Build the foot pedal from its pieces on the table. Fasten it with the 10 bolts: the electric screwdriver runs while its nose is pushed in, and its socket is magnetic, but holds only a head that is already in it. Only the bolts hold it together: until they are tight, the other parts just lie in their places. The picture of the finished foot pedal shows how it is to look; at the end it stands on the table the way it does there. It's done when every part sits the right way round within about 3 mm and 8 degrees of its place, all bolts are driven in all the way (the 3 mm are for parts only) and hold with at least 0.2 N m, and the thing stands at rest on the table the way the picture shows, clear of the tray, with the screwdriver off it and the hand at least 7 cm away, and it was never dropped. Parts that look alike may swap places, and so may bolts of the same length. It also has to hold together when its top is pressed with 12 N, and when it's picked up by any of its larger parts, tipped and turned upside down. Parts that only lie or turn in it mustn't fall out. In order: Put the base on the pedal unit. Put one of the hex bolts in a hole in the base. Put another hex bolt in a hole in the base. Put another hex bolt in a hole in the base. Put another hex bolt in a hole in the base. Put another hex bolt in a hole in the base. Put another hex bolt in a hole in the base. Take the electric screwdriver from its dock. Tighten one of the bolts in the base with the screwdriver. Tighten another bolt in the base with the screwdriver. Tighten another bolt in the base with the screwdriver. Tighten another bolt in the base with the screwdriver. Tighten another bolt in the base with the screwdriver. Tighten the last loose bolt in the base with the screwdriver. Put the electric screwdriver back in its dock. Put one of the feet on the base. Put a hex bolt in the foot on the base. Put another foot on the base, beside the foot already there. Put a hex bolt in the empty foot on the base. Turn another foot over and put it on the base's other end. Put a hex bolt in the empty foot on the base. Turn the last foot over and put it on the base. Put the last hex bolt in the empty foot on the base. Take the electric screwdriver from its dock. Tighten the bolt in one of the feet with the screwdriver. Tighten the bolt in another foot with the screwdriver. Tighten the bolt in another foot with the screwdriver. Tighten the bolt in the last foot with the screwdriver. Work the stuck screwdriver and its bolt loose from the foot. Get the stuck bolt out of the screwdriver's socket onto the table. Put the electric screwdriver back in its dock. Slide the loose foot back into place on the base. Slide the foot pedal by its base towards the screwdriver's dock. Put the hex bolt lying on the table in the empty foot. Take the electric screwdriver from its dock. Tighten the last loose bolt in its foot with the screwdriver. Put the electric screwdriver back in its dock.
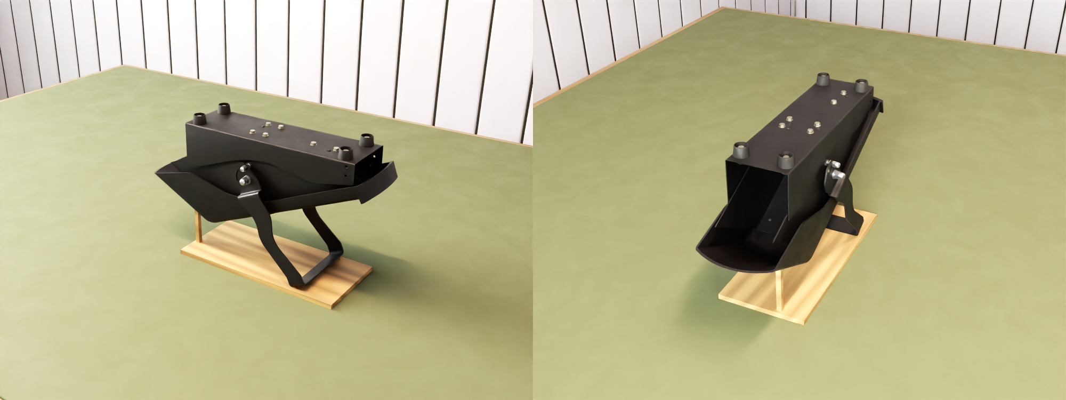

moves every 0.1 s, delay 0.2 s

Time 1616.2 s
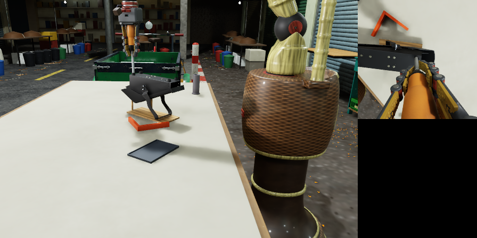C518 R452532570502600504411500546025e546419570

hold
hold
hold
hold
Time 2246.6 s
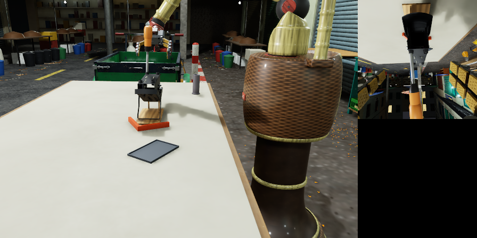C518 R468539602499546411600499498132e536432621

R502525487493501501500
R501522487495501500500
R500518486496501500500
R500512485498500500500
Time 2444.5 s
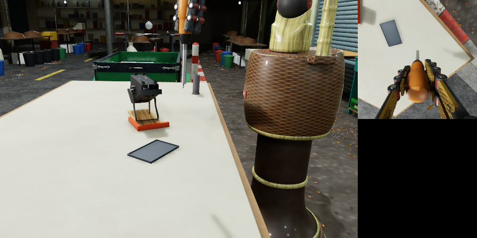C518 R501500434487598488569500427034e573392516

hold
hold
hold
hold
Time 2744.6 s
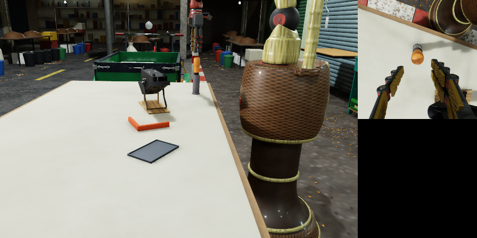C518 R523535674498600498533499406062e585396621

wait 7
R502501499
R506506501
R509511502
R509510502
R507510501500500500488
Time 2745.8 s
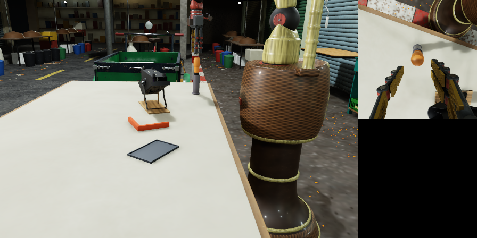C518 R524536674498600498533499406062e585396622

R505513500
R503520499
R501527500
R500529499
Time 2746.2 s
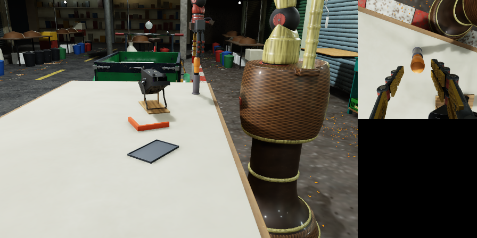C518 R527542675498600498533498406059e584398624

R501526499
R501518498501500501500
Re497507502
hold
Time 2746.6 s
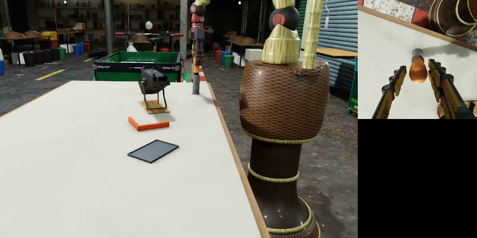C518 R526554675499600497533498406050e578402629

R501498499
R500498500500500500470
hold
hold
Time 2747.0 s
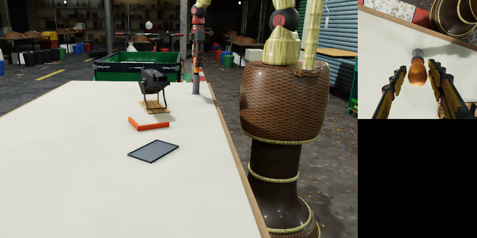C518 R526555675498600498533499406050e578404629

hold
R502498498
hold
hold
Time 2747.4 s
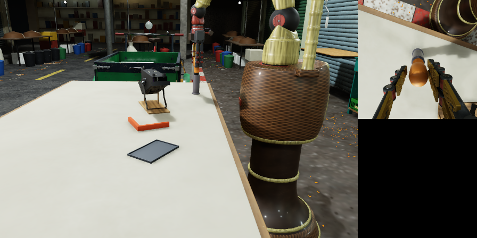C518 R526555675498600498533499406042e578404629

hold
hold
hold
hold
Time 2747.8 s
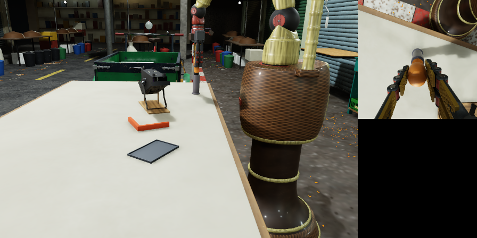C518 R526555675498600498533499406036e578404629

hold
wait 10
R501494499
R501489499
R501477500
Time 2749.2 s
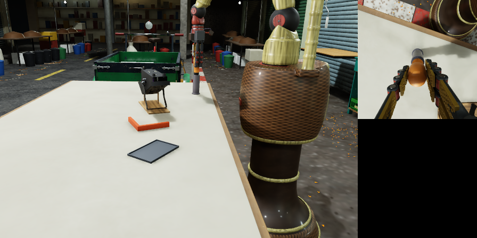C518 R526555675498600498533499406036e578404629

R502466500
R502455500
R502450498
R500458497
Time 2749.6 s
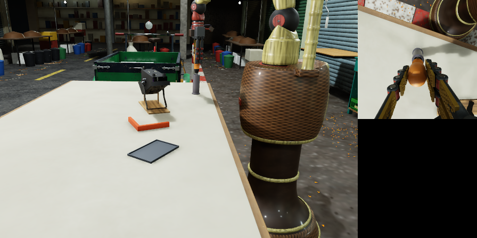C518 R527548675498600498533499406036e581401626

R498471497
R493479495
R487477492
R478474484
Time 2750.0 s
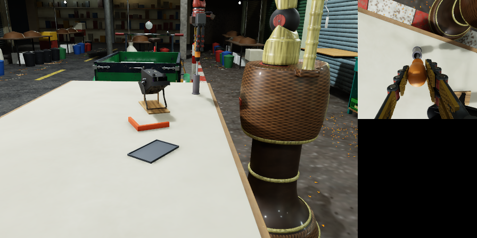C518 R527532674498600498533499405036e588395620

R468474475
R462474470
R458475468
R457476468
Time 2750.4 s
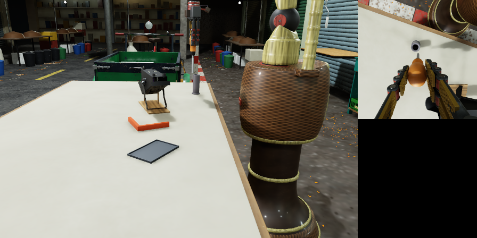C518 R518524669499600499533499405036e588394616

R456477468
R457479467
R456482466
R456484465
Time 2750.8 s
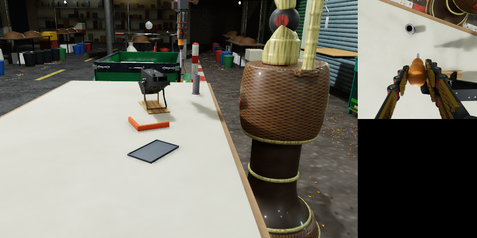C518 R501515657499600499533499405036e583394612

R456486465
R456488465
R456490464499500502500
R456492464
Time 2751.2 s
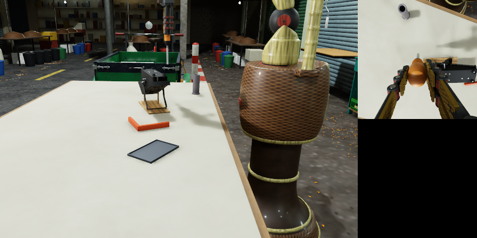C518 R483509643499600499533499405036e574397610

R456491464
R460493467
R466497472
R476501480
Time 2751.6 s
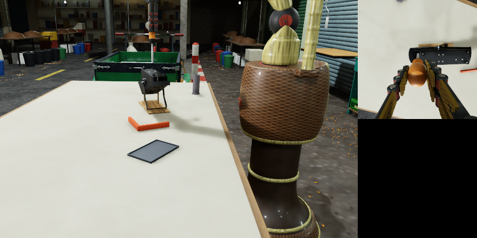C518 R465506629498600498532499405036e563401606

R485503488
R493502495
hold
hold
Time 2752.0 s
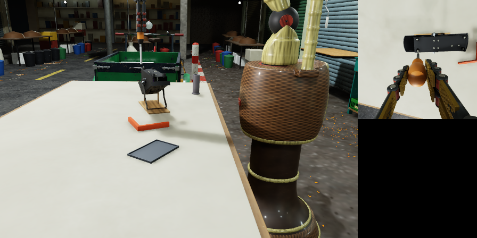C518 R453507620498600498532499405036e554406604

hold
hold
hold
hold
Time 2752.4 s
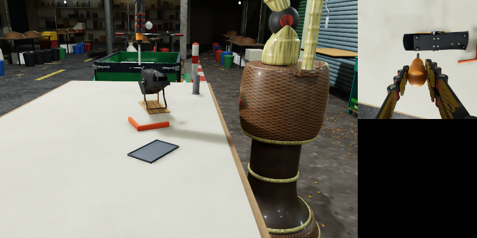C518 R452507620497600498533499405036e554406604

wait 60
R503498501
R507497502
R512497503501500500500
R516496504
R519497504501500500500
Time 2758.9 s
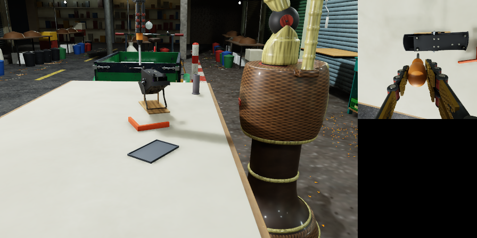C518 R453508620497600498533499405036e554406604

R518499504501500500500
R516502504
R511506503
R506508502
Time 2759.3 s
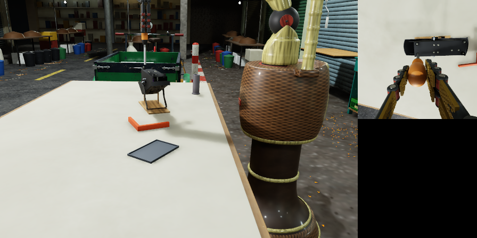C518 R460507621497600500533501405036e560403603

R503508501
R502505500
R502501500
hold
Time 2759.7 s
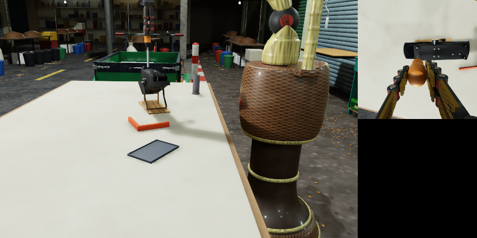C518 R462511622497600500533501405036e560403604

hold
hold
hold
hold
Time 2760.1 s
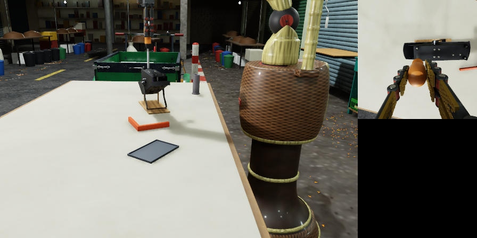C518 R462512622497600500533501405036e560403604

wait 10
R501498500
R501499500
hold
R501500501
hold
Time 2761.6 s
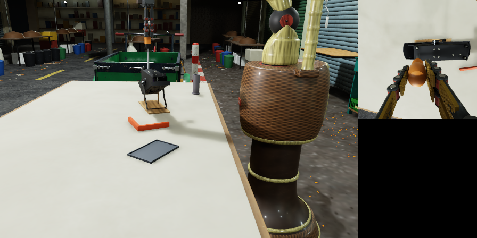C518 R462512622497600500533501405036e560403604

R501500500
R501499500
hold
R501499501
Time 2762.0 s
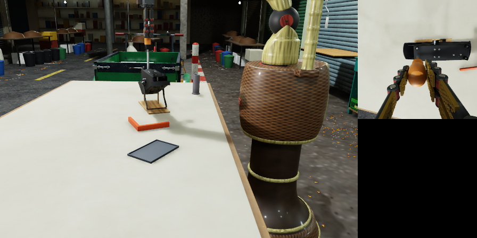C518 R462513622497600500533501405036e560403604

R502499500
R502499500
R501498500
hold
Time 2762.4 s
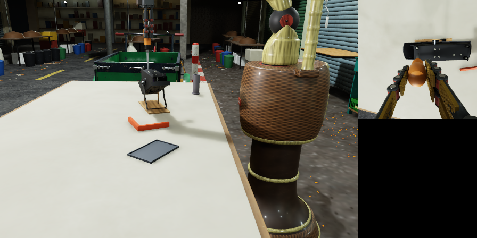C518 R462513622497600500533501405036e560403604

hold
hold
hold
hold
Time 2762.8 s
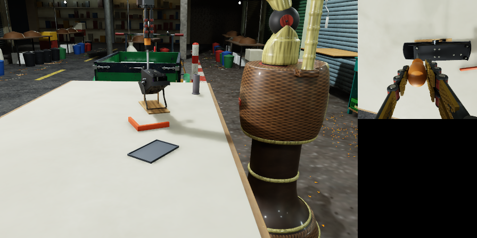C518 R462513622498600500533501405036e559403604

R502498500
hold
hold
hold
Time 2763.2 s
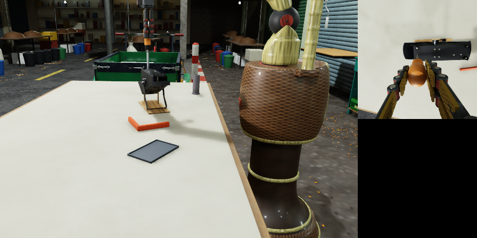C518 R462513622497600500533501405036e560403604

hold
hold
hold
hold
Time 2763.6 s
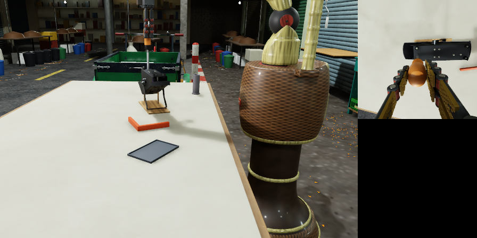C518 R462513622497600500533501405036e560403604

hold
hold
hold
hold
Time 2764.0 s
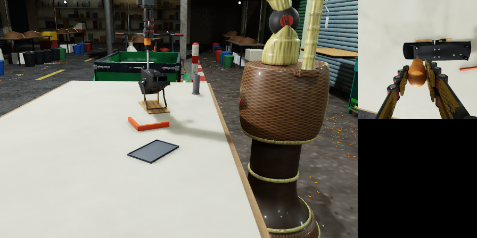C518 R462513622497600500533501405036e560403604

hold
hold
hold
hold
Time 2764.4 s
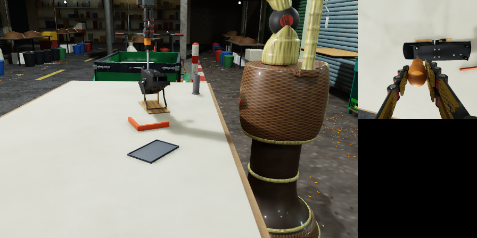C518 R462513622497600500533501405036e560403604

hold
hold
hold
hold
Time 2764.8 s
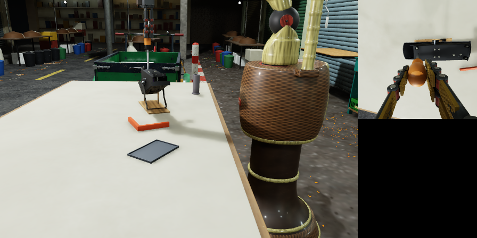C518 R462513622497600500533501405036e560403604

hold
hold
hold
hold
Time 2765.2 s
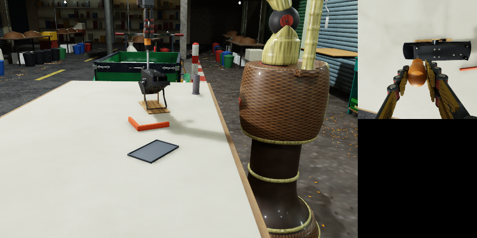C518 R462513622497600500533501405036e560403604

hold
hold
hold
hold
